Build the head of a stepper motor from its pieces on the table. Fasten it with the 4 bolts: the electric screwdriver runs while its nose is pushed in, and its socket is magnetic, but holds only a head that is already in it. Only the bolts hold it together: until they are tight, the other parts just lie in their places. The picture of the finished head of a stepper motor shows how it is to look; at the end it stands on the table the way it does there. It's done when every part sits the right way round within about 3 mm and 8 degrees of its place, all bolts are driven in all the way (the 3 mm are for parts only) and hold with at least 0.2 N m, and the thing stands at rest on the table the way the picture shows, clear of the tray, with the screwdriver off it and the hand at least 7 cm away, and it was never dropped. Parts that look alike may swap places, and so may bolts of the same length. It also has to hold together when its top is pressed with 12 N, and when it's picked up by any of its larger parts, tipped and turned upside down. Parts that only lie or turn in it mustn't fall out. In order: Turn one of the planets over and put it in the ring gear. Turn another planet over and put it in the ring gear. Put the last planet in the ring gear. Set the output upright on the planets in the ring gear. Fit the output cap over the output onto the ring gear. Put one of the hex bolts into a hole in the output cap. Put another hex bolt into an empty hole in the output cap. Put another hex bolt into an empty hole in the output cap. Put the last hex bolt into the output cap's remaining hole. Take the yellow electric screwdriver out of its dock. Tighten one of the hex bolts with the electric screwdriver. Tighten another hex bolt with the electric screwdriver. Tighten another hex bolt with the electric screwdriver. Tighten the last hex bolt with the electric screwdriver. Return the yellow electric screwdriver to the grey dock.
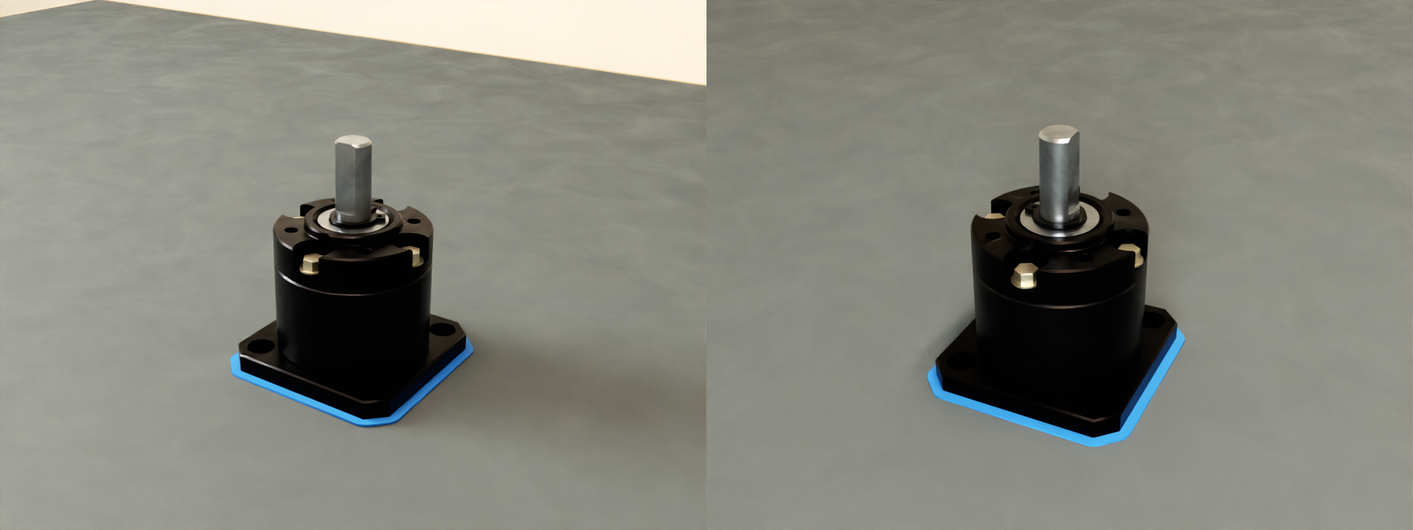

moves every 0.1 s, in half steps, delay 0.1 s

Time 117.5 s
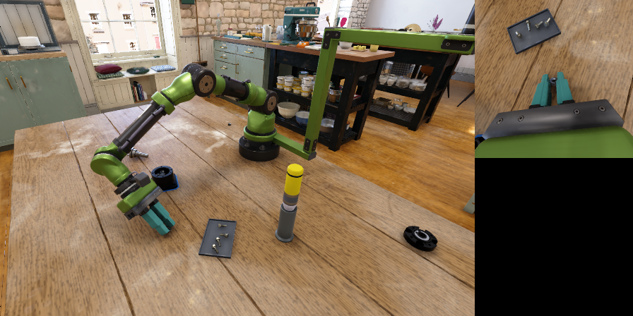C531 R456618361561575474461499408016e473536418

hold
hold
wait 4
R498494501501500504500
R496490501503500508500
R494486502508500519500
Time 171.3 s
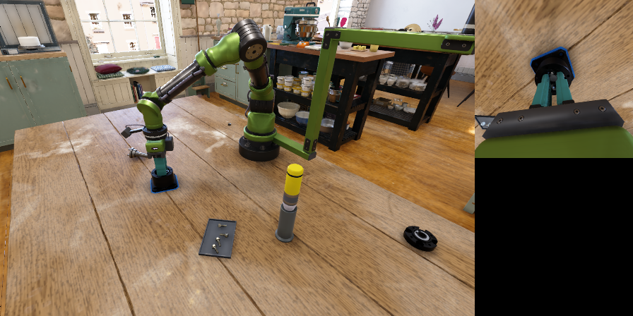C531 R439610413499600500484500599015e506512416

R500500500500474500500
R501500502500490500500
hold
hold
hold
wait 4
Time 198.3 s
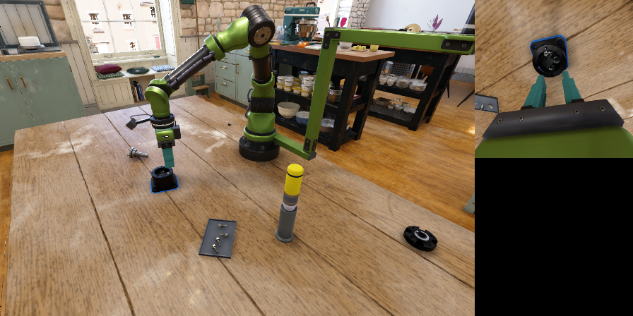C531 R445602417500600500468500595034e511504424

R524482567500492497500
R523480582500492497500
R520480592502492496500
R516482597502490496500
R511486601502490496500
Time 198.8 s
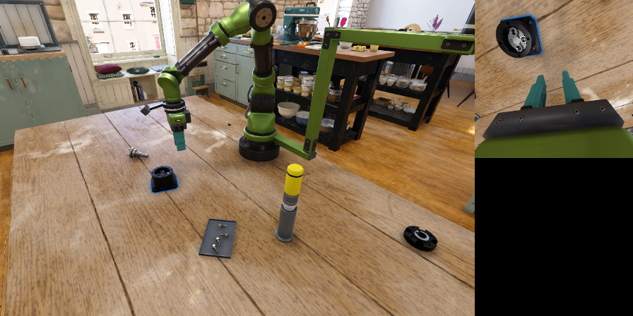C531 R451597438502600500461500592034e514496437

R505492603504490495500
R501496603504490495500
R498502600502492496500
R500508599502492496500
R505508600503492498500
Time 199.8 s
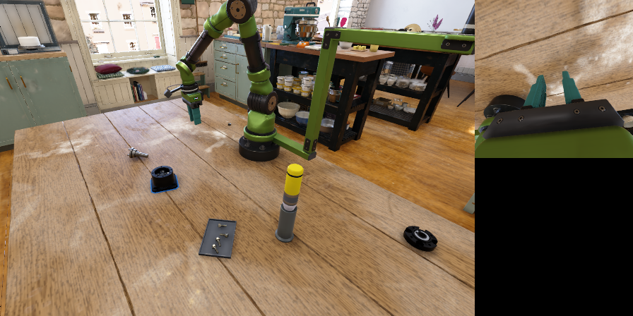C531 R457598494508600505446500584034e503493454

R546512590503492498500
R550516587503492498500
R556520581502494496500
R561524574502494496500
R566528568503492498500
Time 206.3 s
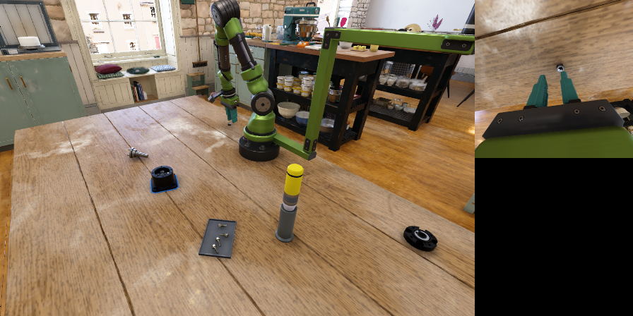C531 R496613532514598511443499582028e490496476

R522502449500566500500
R516502464499570498500
R505502486499572498500e468516496
R494502509500570500500
R483502532500568500500
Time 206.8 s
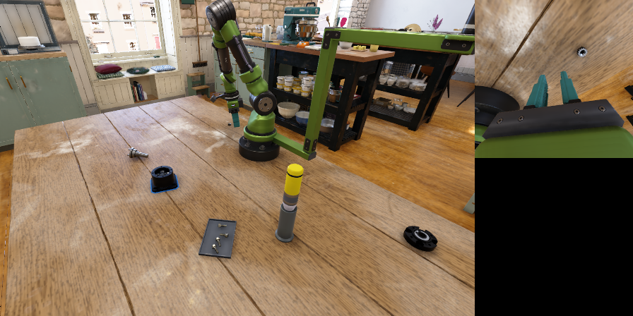C531 R501614521517598502496499600028e486498470

R476506545500564500500
R474510546500554500500
R479514540500540500500
R489516525501522502500
R494516512501510502500
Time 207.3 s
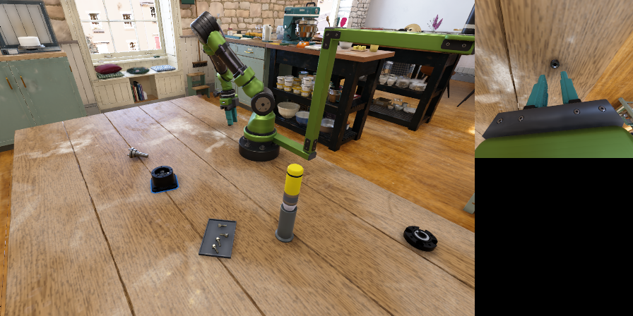C531 R495615530515598492552499585028e472509479

R498512504
R500508503
hold
R500502500
hold
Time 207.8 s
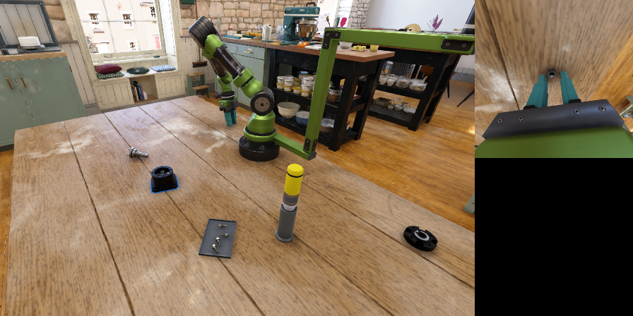C531 R494619533514599491559499581028e470511482

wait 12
R500500500500500500472
hold
hold
hold
hold
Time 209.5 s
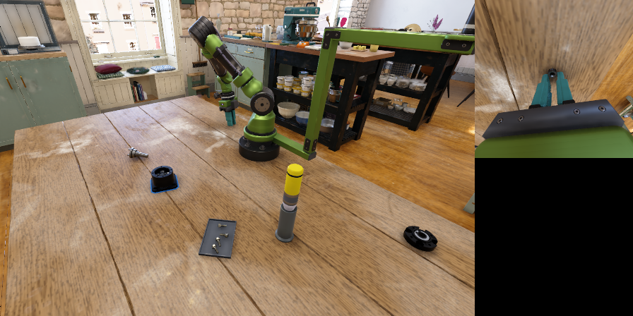C531 R494619533514599491558499581016e470511482

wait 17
R500496500
R499488498
R492482496500496500500
R481476491500488500500
R469474481501476502500
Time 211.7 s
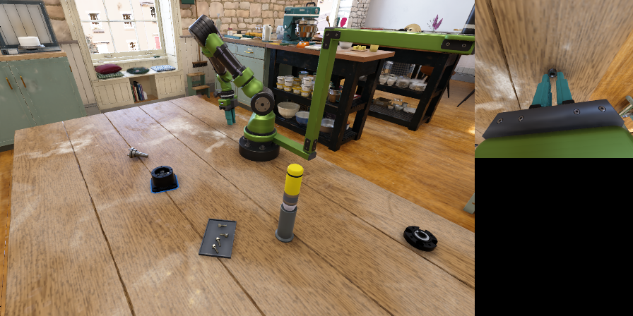C531 R494617532514599491557499582016e471510480

R452476468501464502500
R438482456500454503500
R429486446500448503500
R427490437501448504500
R432492430501450504500
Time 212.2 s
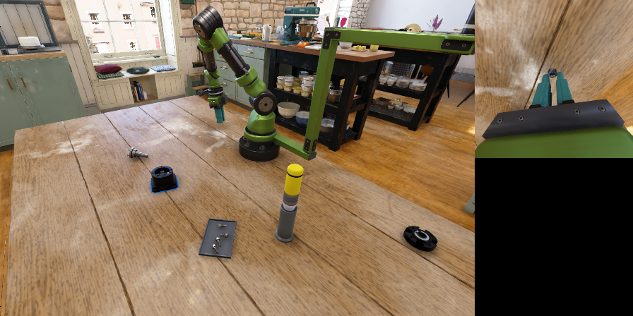C531 R479611522514599497524499597016e477504465

R438494424498452504500
R441494419498454504500
R446494415500456503500
R453492415500456503500
R462492414498456504500e545484480
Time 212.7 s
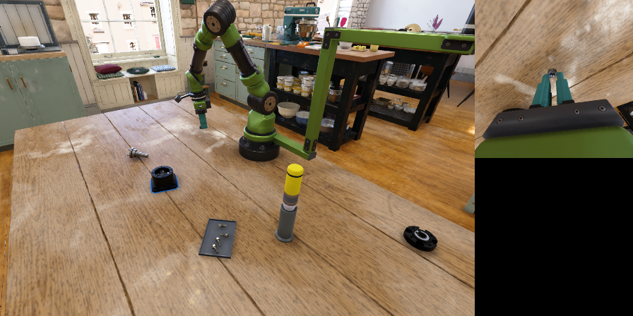C531 R462609501511599503478499598016e487500450

R470492411497456502500
R475492407497456502500
R481490402497454502500
R487490401497450502500
R493490401497448502500
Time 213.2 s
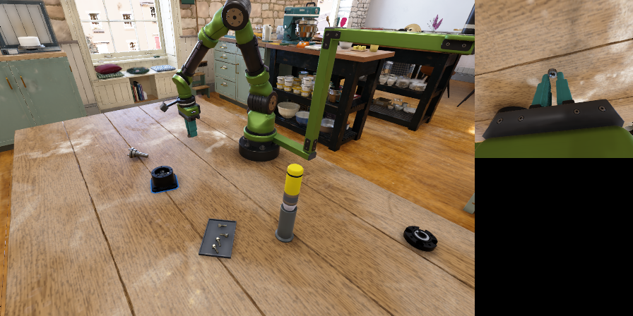C531 R454606475506600506439499579016e500496445

R496490402495446504500
R495490400495444504500
R489490402496442501500
R481490405496442501500
R472490407496442501500
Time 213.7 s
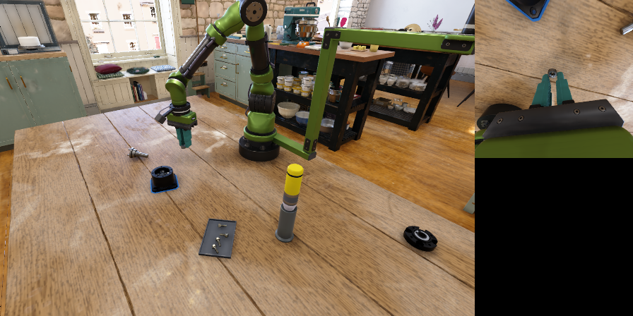C531 R452604450501600505409499542016e509494444

R465490407496442501500
R463492411494444499500
R462494417494448499500
R466500429496456501500
R476508446496468501500
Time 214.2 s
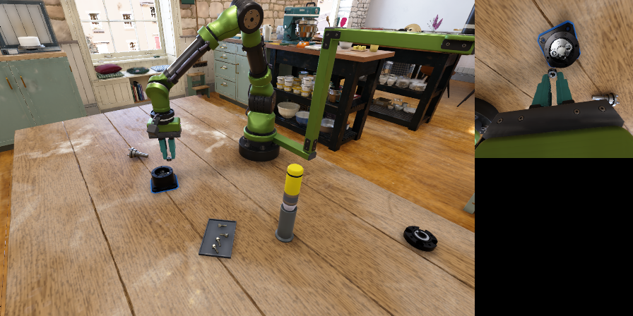C531 R443601422500600501401500483016e504498436

R484512465497480500500
R493512483500490500500
R498510494
R502506499
R503504500498500501500
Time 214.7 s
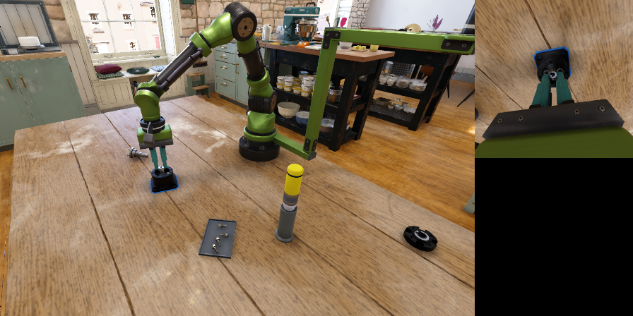C531 R439604413500600500406500466016e500502431

hold
hold
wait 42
R500502500
R500506500
R500510500
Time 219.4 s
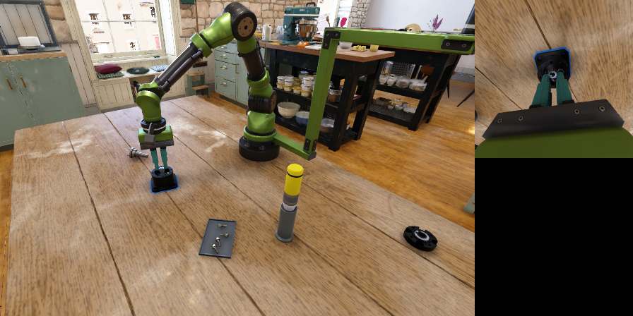C531 R439604413499600499406499466016e500502432

R500512500
R500512500
R499510498
R499510498
R500508500
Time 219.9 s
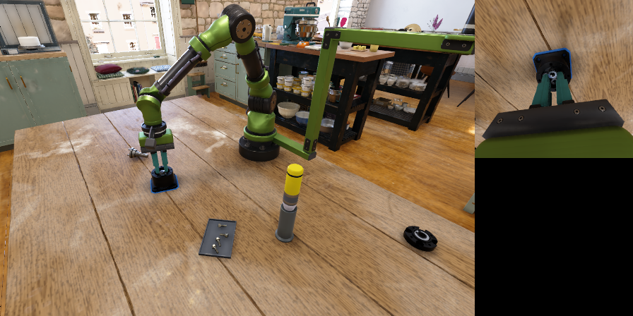C531 R439607413499600499406499466016e499503430

R501508502
R500506500
R500504500
R500502500500492500500
R500502500500476500500
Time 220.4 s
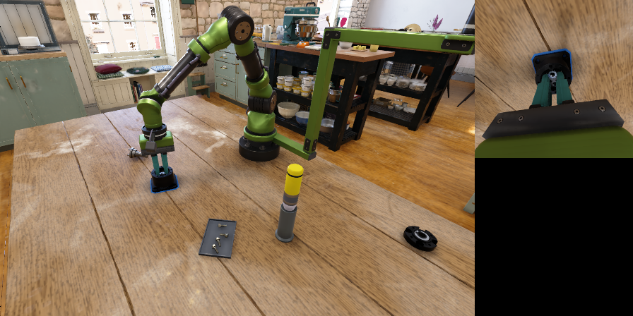C531 R439609413499600499406499466016e498504430

R500500500500476500500
hold
R500500500500508500500
R500502497500524500500
R500502497500532500500
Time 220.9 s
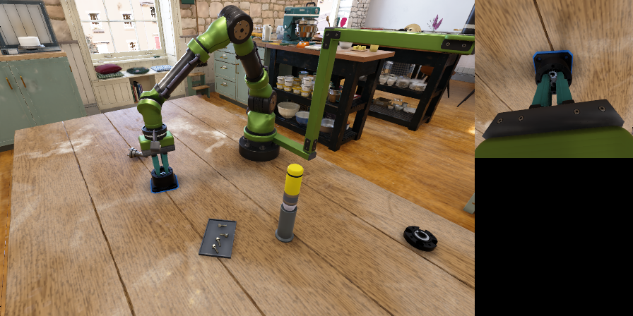C531 R439610413499600499410499456016e498504430

R500500500500536500500
R498500501500526500500
R498500501500512500500
R498500501500494500500
R498500501500476500500
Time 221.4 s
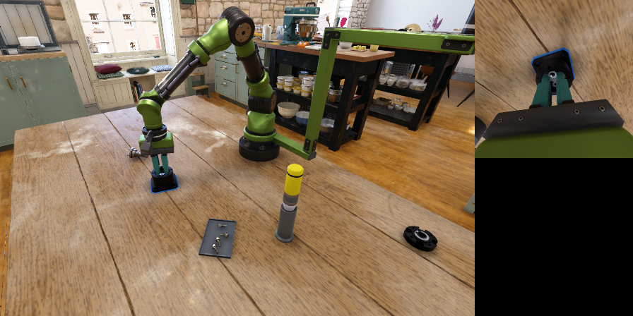C531 R439610413500600499402500480016e499505428

R498500501501466502500
R498502501501464502500
R500502503500474500500
R501500502500488500500
R501500502500506500500
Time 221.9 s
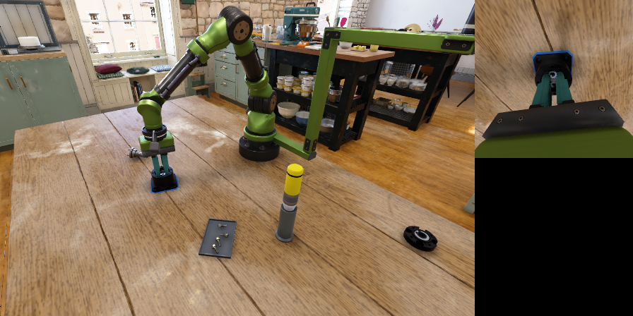C531 R439610413499600500410499456016e498504430

R501502502502524499500
R500502500502534499500
R500502500500536500500
R500500500500526500500
R500500500500512500500
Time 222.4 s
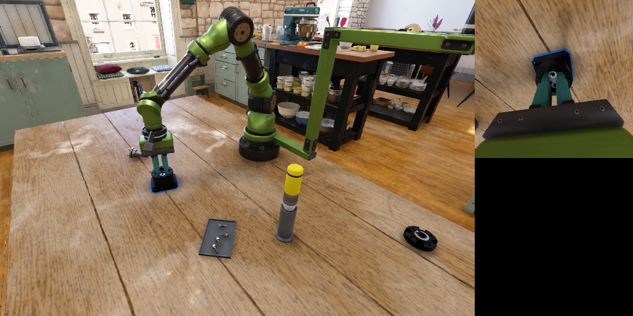C531 R439610413500600500403500474016e498505429

R498500501500494500500
R497500500501476502500
R498500501501470502500
R498502501500474500500
R500502500500482500500
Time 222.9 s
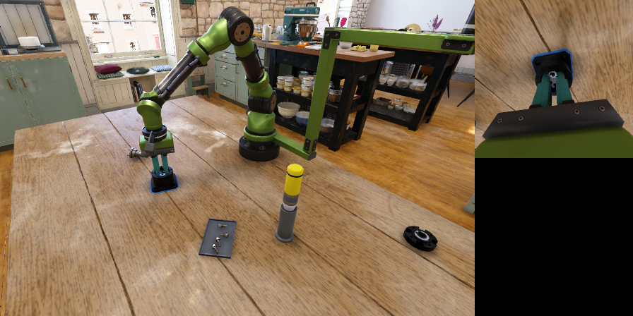C531 R439610413499600500406499466016e498504429

hold
R500500503500504500500
R498500501500516500500
R498502501500516500500
hold
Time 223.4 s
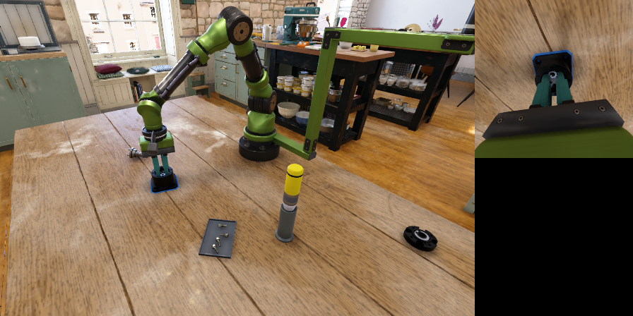C531 R439610413500600500407499463016e498504429

hold
R500502503
hold
R498502501
hold
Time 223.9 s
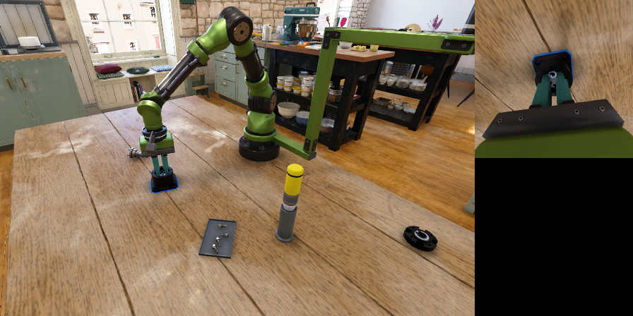C531 R439611413500600499406499466016e498504429

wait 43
R498502501500500500514
R498502501500500500504
hold
hold
hold
hold
hold
hold
hold
hold
hold
hold
hold
hold
R498502501501500502494
hold
R500500503
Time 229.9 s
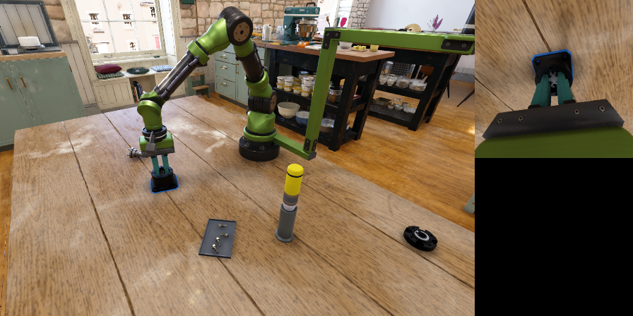C531 R439611413499600499406499466018e498504429

hold
hold
hold
hold
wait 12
R500496500
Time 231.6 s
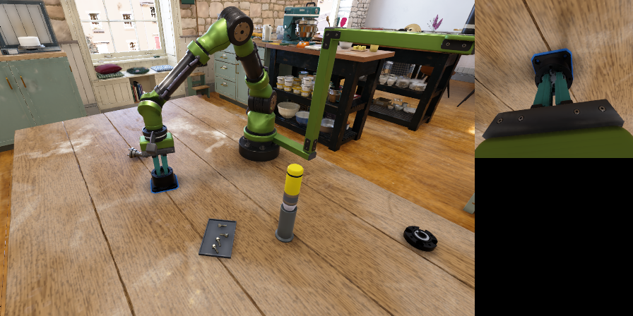C531 R439611413499600500406499466012e498504429

R500492500
R498486501
R498480504
R499476508500500500532
R497476517
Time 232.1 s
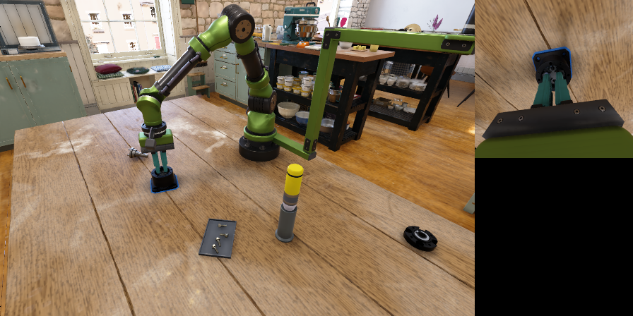C531 R439608414499600500406499466012e499503431

R495480521
R494488519
R494492512
R495494506
hold
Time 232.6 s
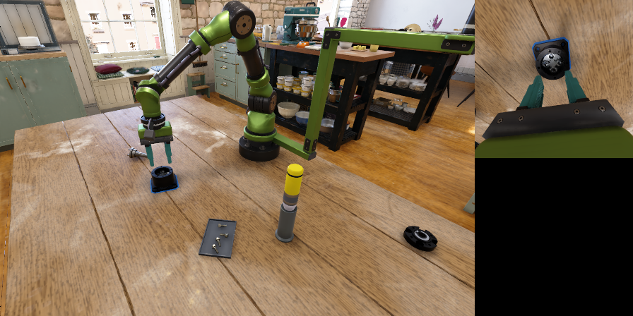C531 R437603418499600500406499466044e500501434

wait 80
R500500500500500500486
R498500501
R495500506500496500500
R485502513500486500500
R473502524500474500500
R456504542500460500500
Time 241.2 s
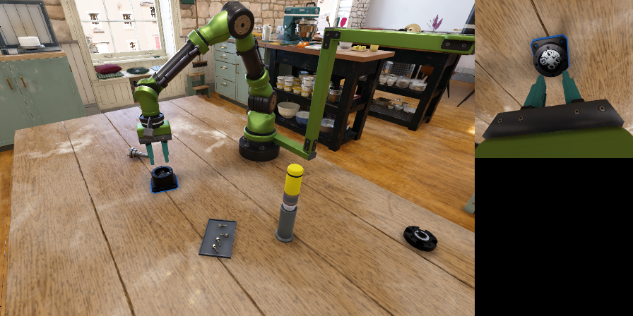C531 R436603419499600500407499463035e498501435

R442504557500446500500
R433508568500436500500
R428510574500430500500
R425508574500430500500
R426504571500430500500
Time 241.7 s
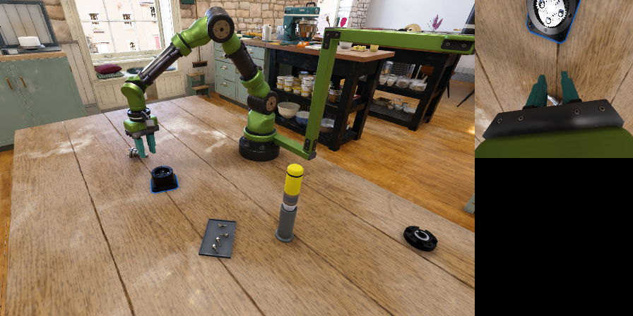C531 R421604434499600500434499425030e485505441

R428504567500432500500
R434504562500438500500
R451502548500454500500
R466500532500468503500
R482500516500482503500
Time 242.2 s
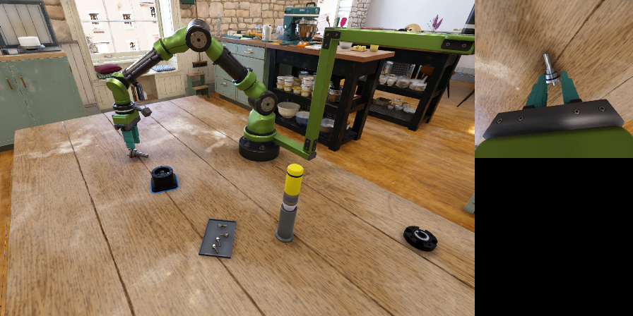C531 R401606453500600500494500400030e470512452

R492500506
R498500501500498500500
R500500500
hold
hold
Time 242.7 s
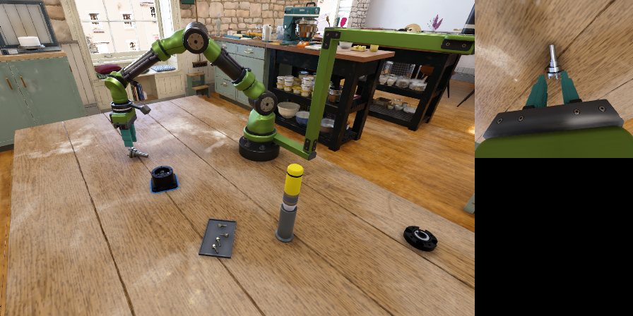C531 R399606455499600500502500400030e469513453

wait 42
R500500500500500500503
hold
R504500499501502504500
R513502498501504512500
R520504498500508520495
R529508496500510527500
R533514498501510529500
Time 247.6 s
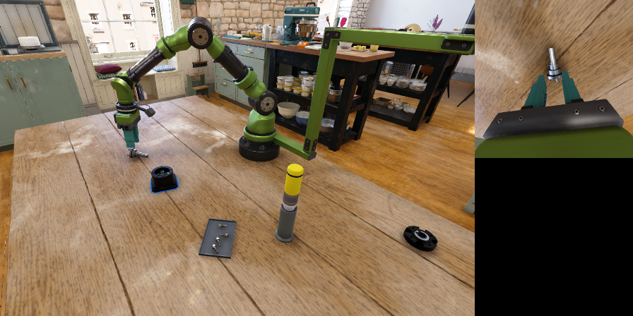C531 R401606455490600500499500400033e473509453

R529524499502510523500
R520530500502506516500
R508534501501502509500
R503534500
R502528499
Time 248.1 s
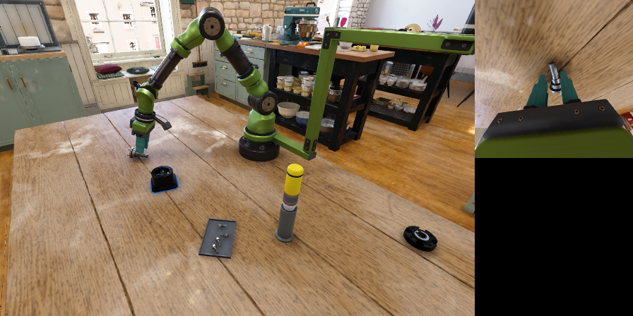C531 R408613455472596502492500400028e480504451

R500522497
R502516499
R500508500
R498504501
hold
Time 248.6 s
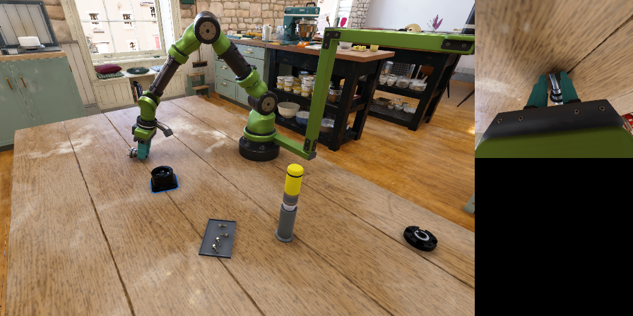C531 R408618455472596503492500400028e477506451

hold
R499500498
hold
R500500500
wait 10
R500500500500500500472
hold
